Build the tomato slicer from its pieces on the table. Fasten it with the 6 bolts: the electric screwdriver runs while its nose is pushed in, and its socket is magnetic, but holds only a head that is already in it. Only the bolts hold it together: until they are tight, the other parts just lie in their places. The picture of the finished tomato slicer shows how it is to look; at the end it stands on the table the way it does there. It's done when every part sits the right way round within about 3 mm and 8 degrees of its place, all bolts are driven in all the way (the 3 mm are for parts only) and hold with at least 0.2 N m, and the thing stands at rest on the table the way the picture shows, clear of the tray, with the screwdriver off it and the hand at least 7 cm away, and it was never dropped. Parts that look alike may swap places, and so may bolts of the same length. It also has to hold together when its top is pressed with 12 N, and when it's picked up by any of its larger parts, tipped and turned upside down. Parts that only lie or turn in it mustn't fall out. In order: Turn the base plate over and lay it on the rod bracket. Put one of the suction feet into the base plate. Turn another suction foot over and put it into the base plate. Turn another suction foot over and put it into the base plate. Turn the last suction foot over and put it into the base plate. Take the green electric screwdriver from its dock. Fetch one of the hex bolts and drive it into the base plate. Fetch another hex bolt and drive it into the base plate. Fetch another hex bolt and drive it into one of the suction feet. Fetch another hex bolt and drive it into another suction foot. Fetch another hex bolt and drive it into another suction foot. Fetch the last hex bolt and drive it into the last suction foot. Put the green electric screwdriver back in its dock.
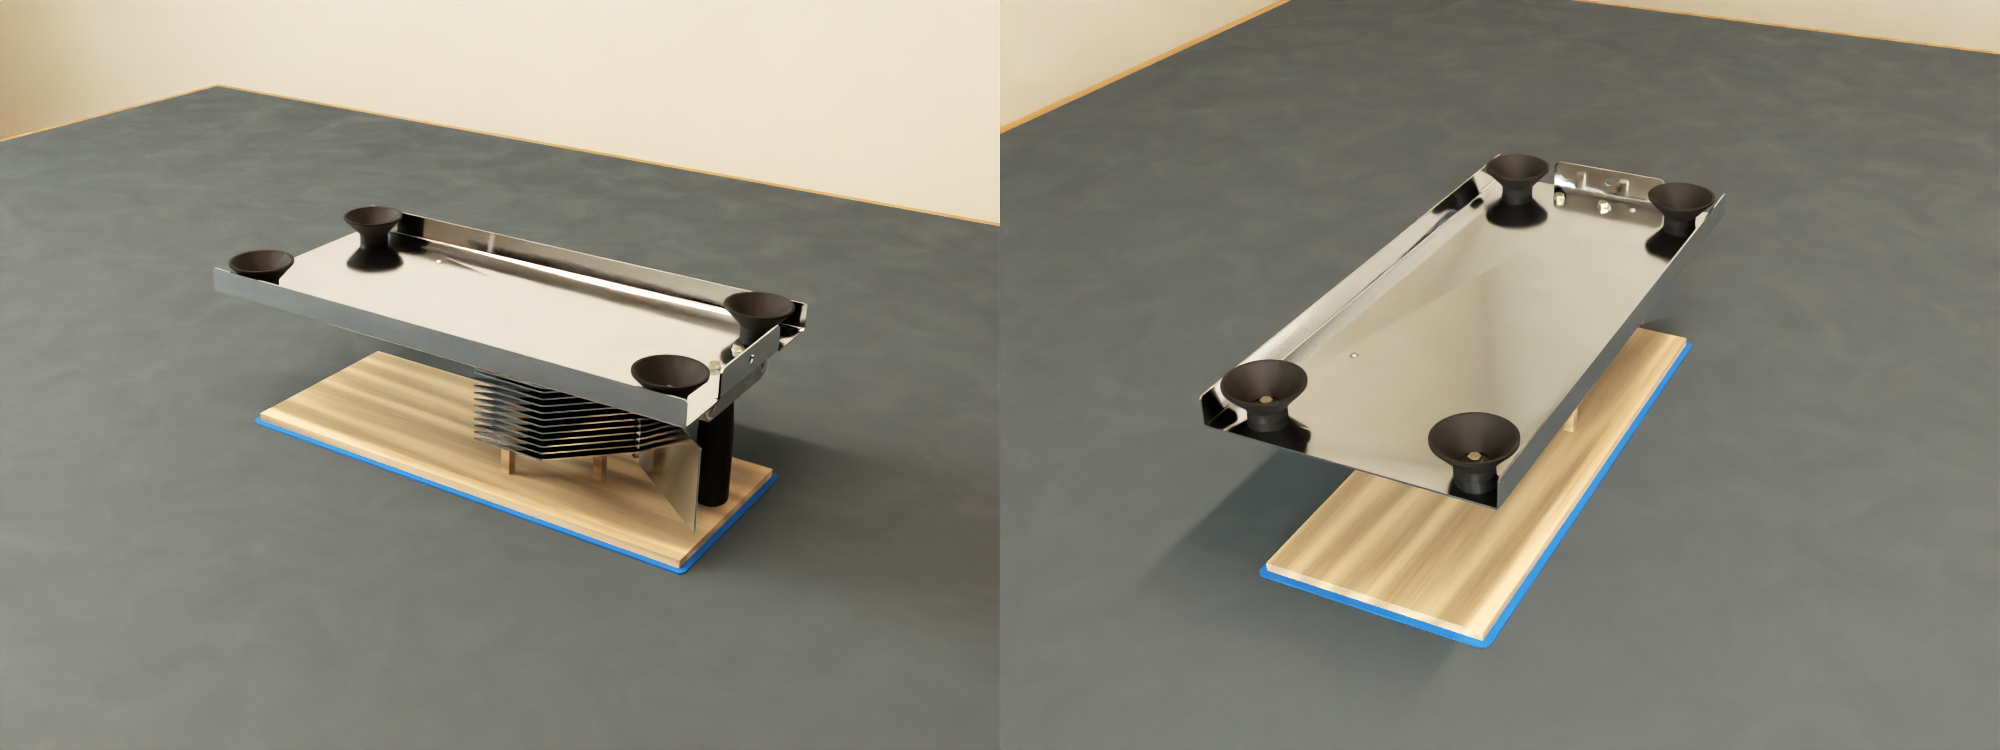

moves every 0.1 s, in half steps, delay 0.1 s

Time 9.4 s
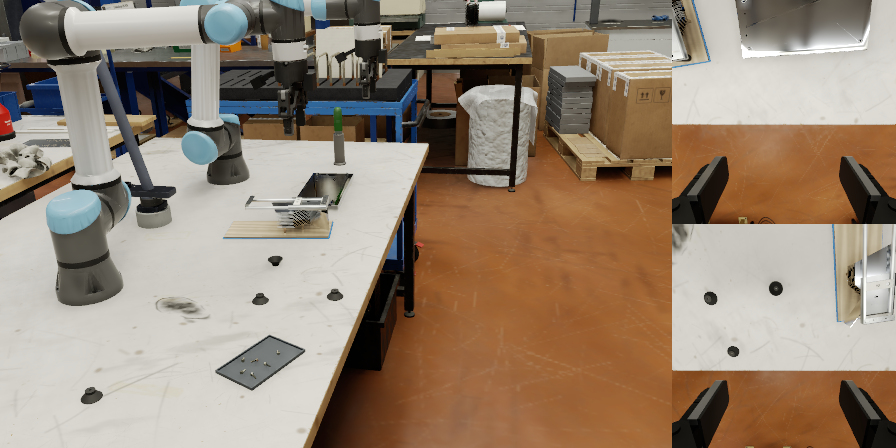C523 R471592614500600500524500597085 L520595722500600500524500597085

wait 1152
L494506506
L479518519
L462532534
L449542547
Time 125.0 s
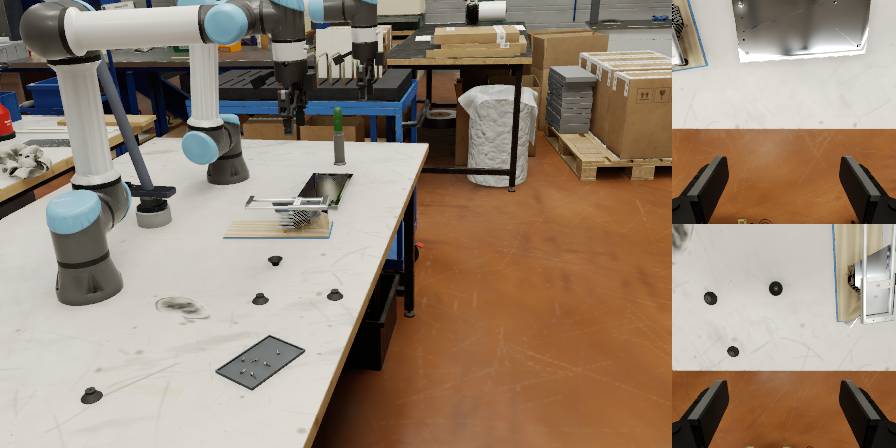C523 R471592614500600500524500597085 L516598725500600500524500597085

L439550554
L432554558
L431556561
L433552560
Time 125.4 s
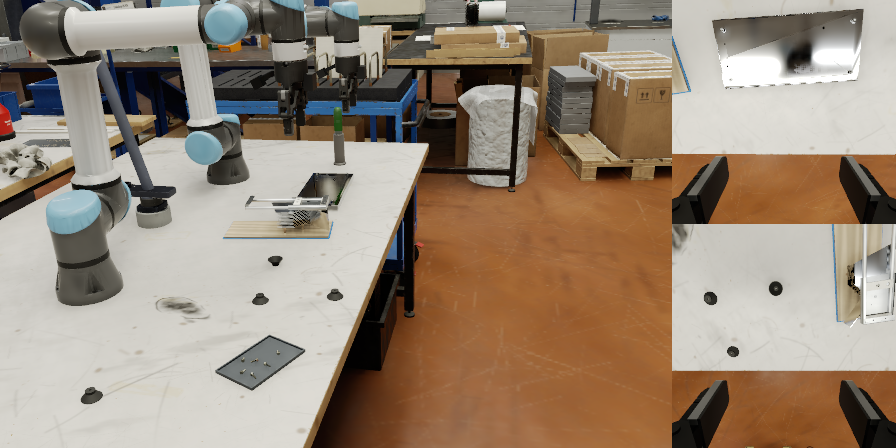C523 R471592614500600500524500597085 L501611739501600499524501597085

L433552562
L431552563
L431552561
L430552559
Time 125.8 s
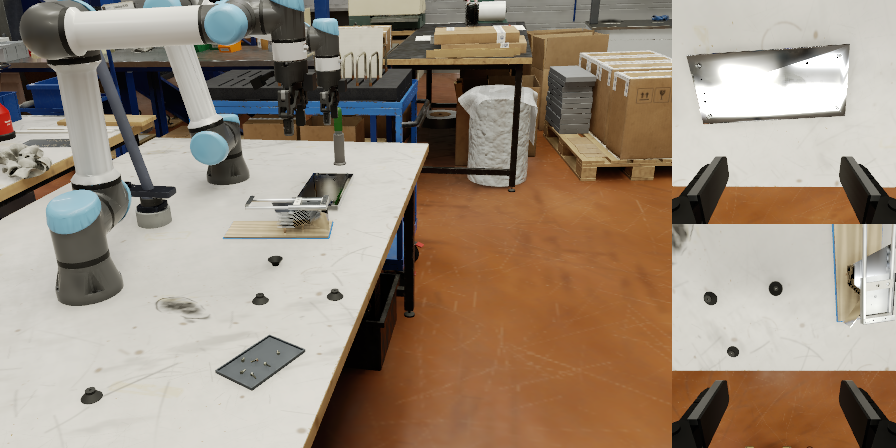C523 R471592614500600500524500597085 L486623752501600499524501597085

L433552556
L435552553
L440550550
L452540540
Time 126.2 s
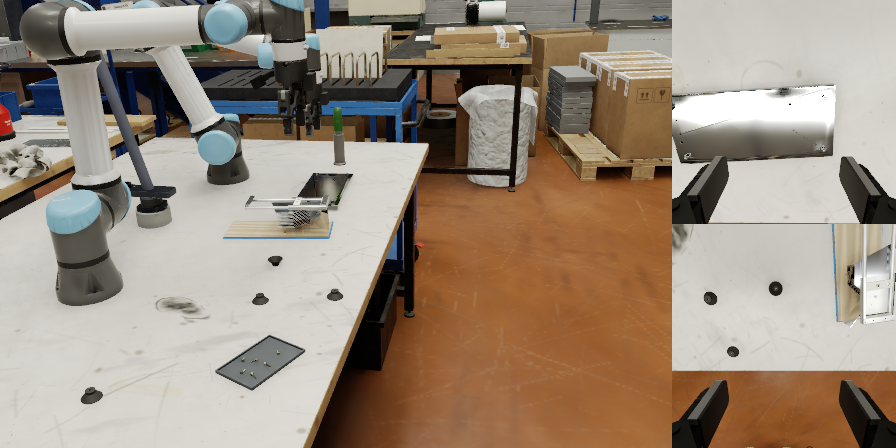C523 R471592614500600500524500597085 L472634764501600499524501597085

L468526526
L485510513
hold
L500500500
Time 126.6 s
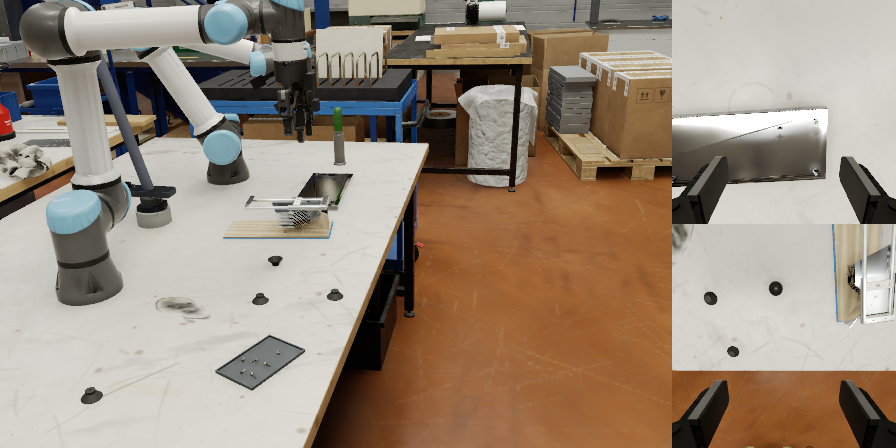C523 R471592614500600500524500597085 L468638768501600500524500597085

hold
hold
hold
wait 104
L504512507500500500484
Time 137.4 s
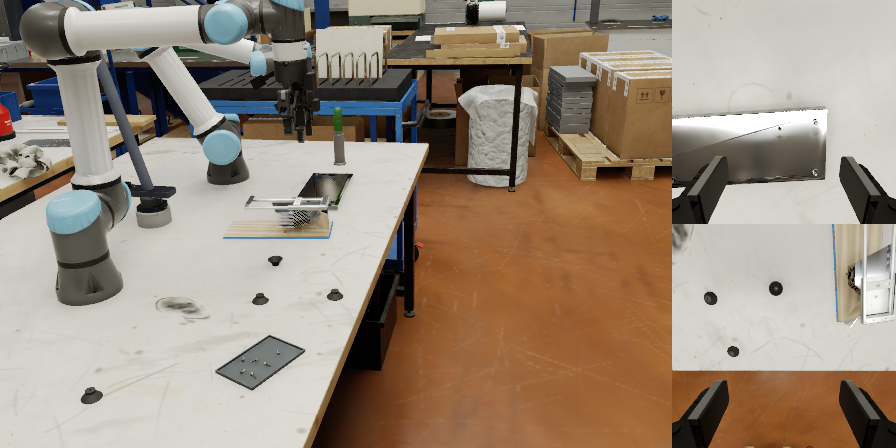C523 R471592614500600500524500597085 L468638768501600500524500597085

L512532519
L519556530500500500460
L524572537
L522578537500500500481
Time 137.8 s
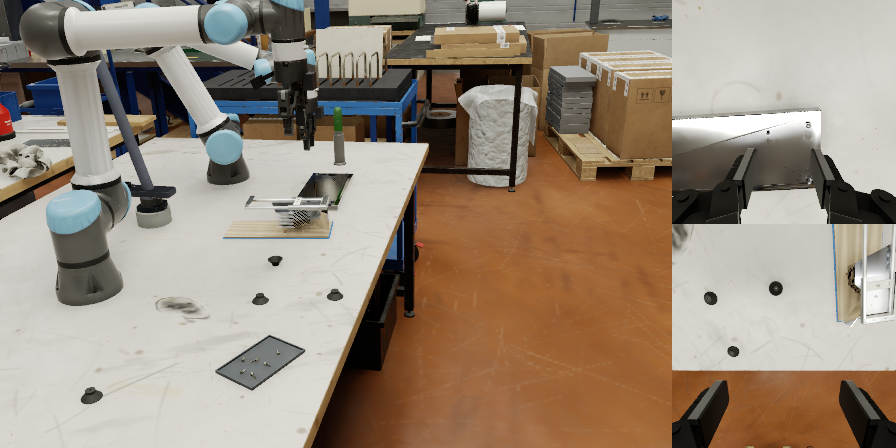C523 R471592614500600500524500597085 L472649774500600500524500597046

L518570530
L513556521501498498500
L508540514
L505532509501500498496
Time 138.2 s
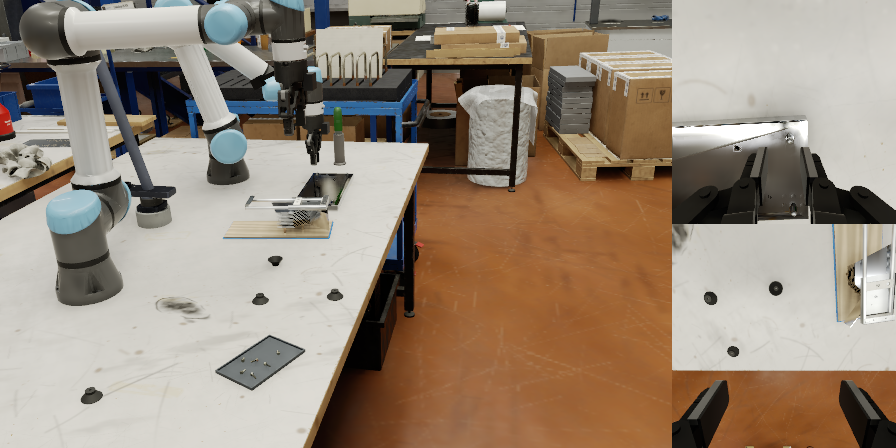C523 R471592614500600500524500597085 L474661778500600499524501597027

L504530505
L501530502
L502528499
L502520499
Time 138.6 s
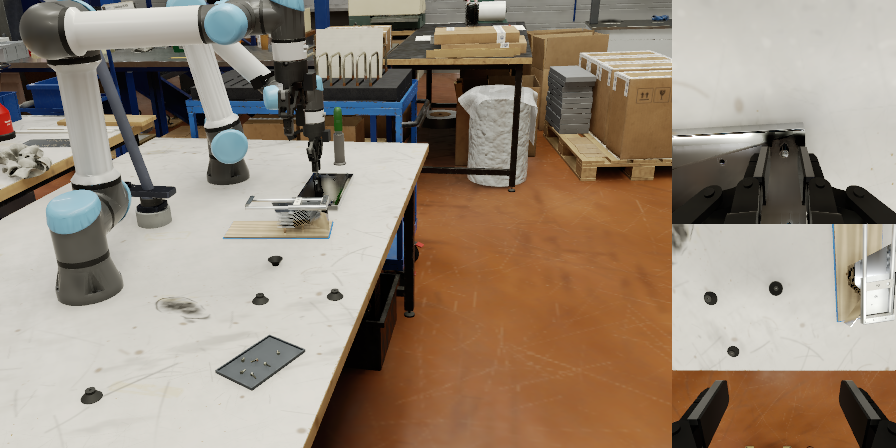C523 R471592614500600500524500597085 L475667779500600500524500597023

hold
L500500500500500500503
L500500500500500500503
L500500500500500500503
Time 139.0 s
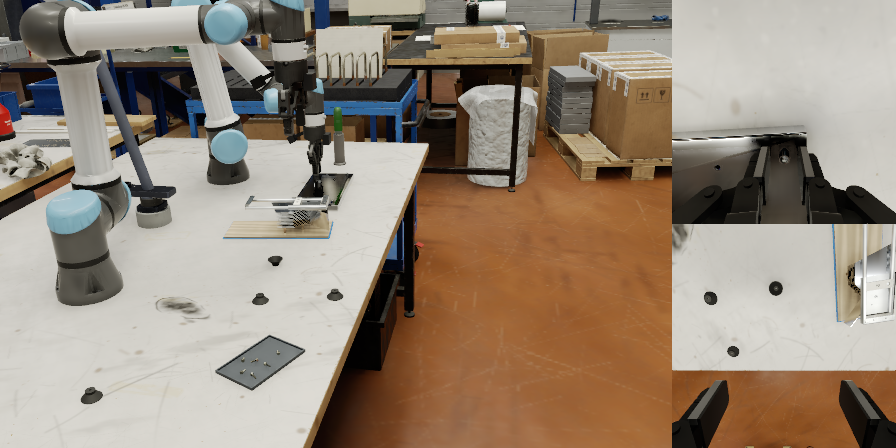C523 R471592614500600500524500597085 L475669779500600500524500597026

L500500500500500500496
hold
hold
L500500500500500500506
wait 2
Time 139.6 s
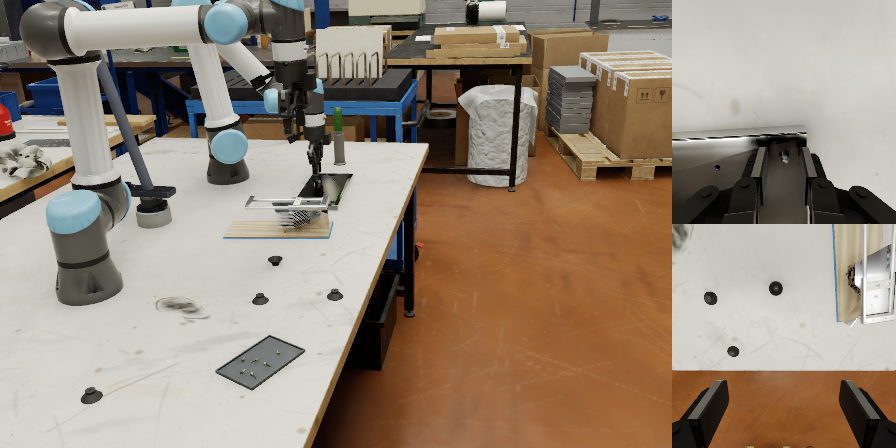C523 R471592614500600500524500597085 L475669779500600500524500597022

hold
hold
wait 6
L500500500500500500484
hold
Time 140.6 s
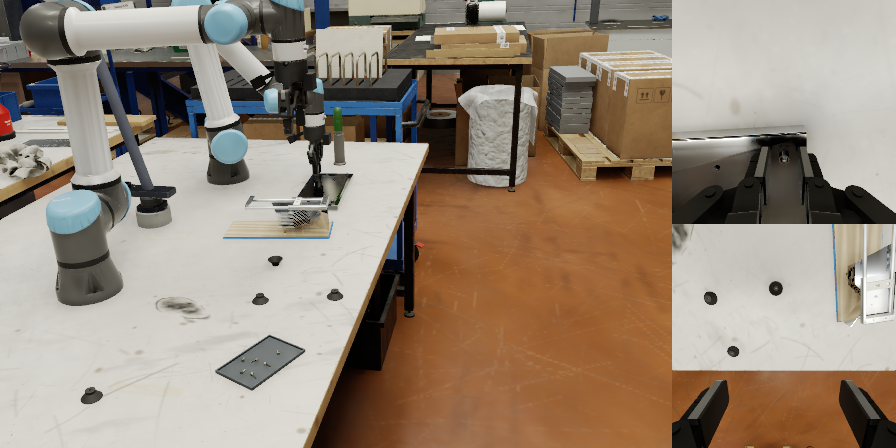C523 R471592614500600500524500597085 L475669779500600500524500597022

hold
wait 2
L500500500500500500497
L500500500500500500504
hold
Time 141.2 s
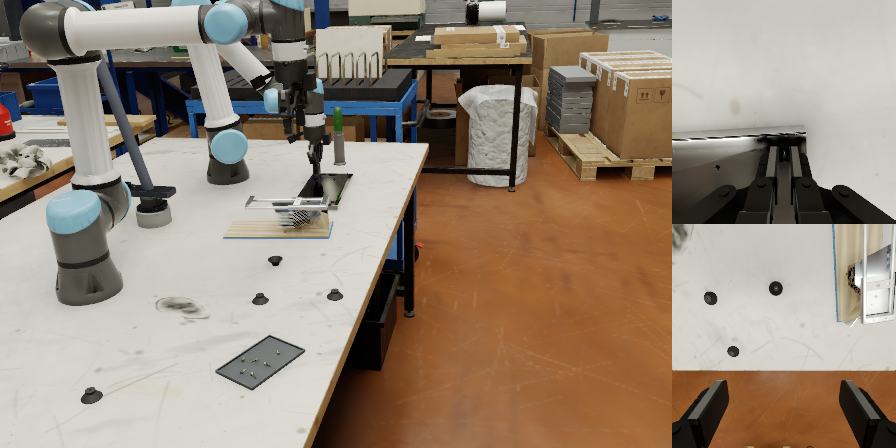C523 R471592614500600500524500597085 L475669779500600500524500597008

hold
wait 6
L513500502500504500500
L537502503500514500500
L559502503500522500500
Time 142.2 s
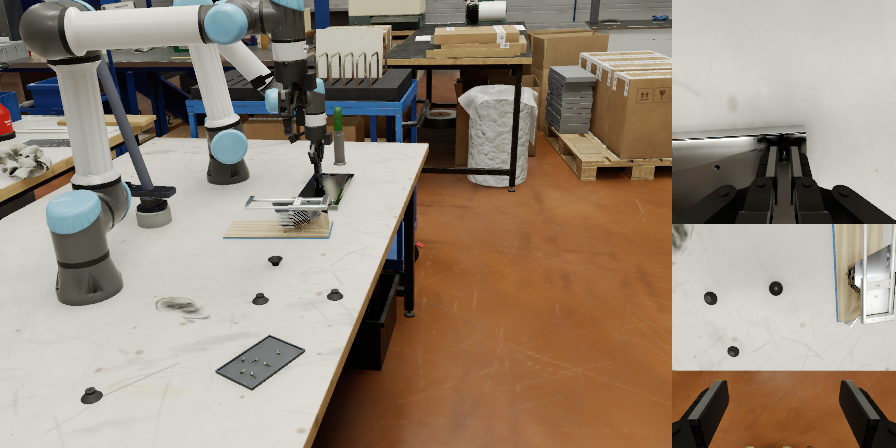C523 R471592614500600500524500597085 L479669780500600500528500596008

L571502501499524498500
L577502499499526498500
L579500499499528498500
L577500498499528498500
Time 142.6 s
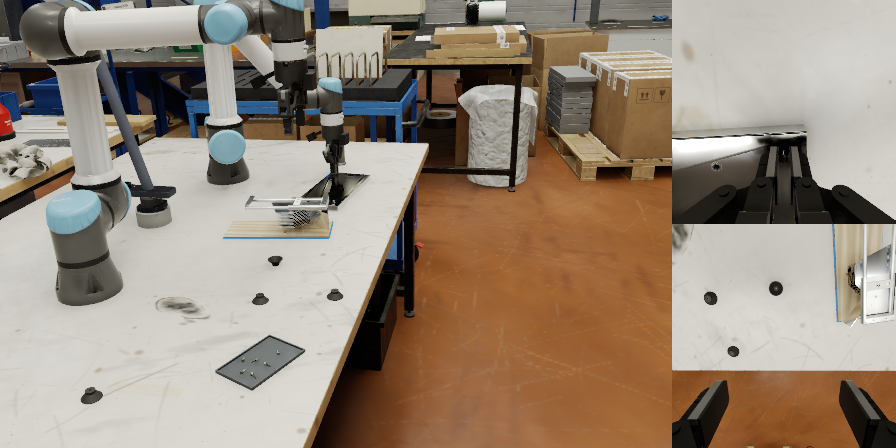C523 R471592614500600500524500597085 L495669780500600500547500588008

L575500494499526498500
L568498490499524498500
L553500490499520498500
L535498491499514498500
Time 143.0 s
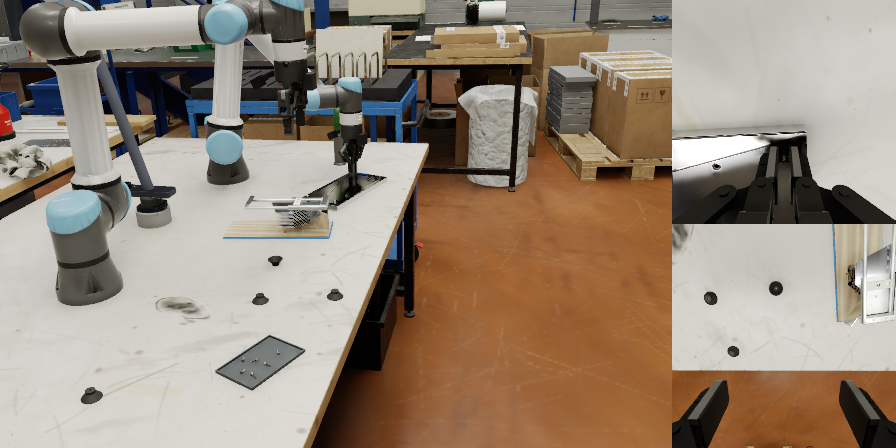C523 R471592614500600500524500597085 L508669778500600500561500580008

L515500495
hold
hold
L500498500
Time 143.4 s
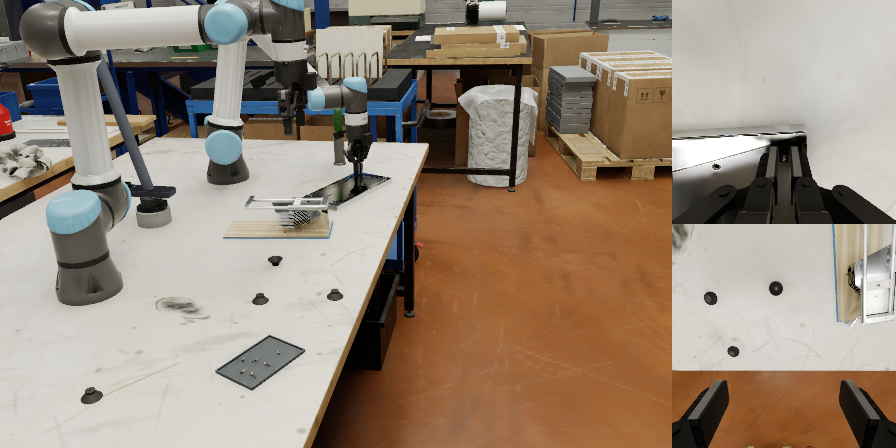C523 R471592614500600500524500597085 L511669777500600500564500577008

hold
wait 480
L500500500500500500514
hold
hold
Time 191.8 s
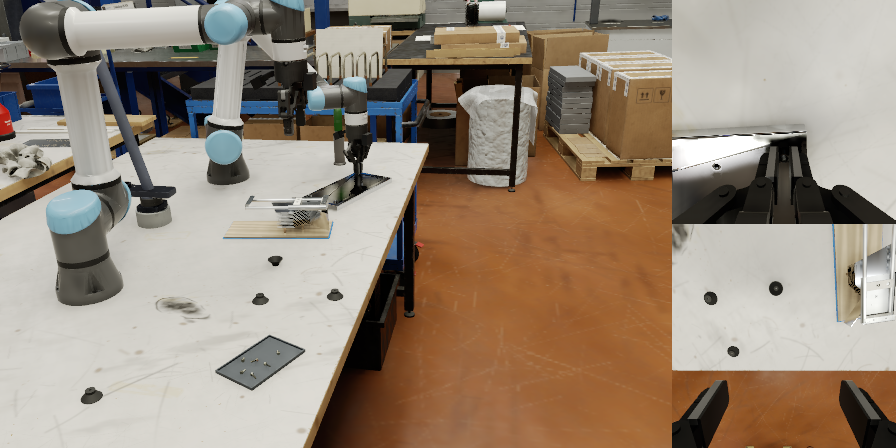C523 R471592614500600500524500597085 L511669777500600500564500577023

hold
hold
hold
L500496500
L501476502498500501500
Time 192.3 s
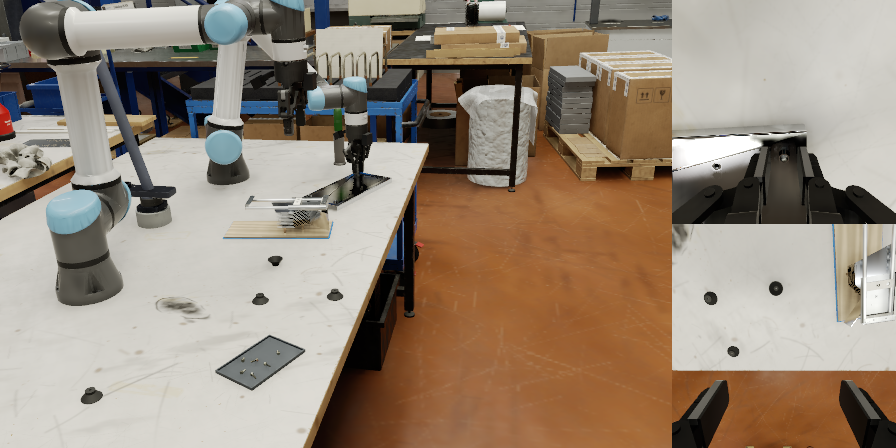C523 R471592614500600500524500597085 L511669777500600500564500577023

L505454503495500504513
L514452504487500512500
L524466503475498520524
L529480506470498524500
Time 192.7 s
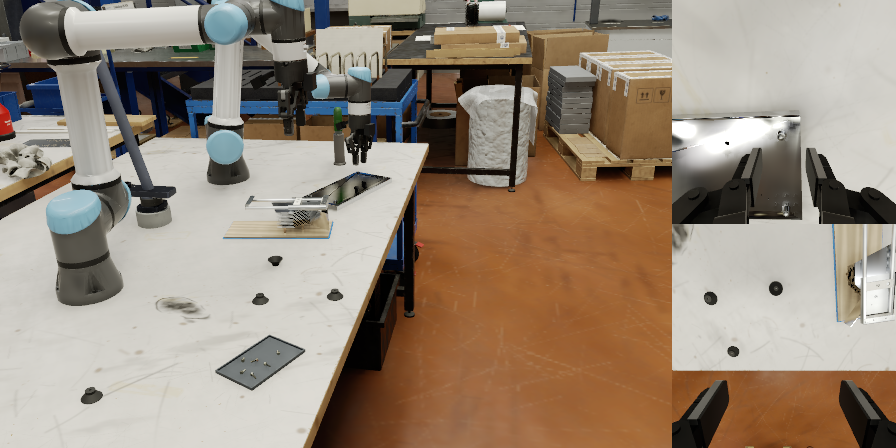C523 R471592614500600500524500597085 L514660778493599490563512577047

L531490507468498526510
L531494507468498526500
L531496507468498524510
L531494507468498524500
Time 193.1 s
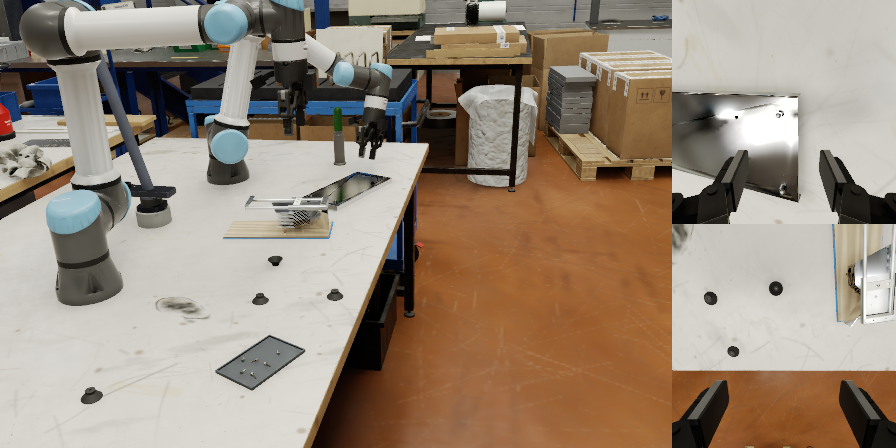C523 R471592614500600500524500597085 L520658779477593471558537572065

L531494507470498524515
L533494507470498524500
L533494507470496524500
L525496505475498520500
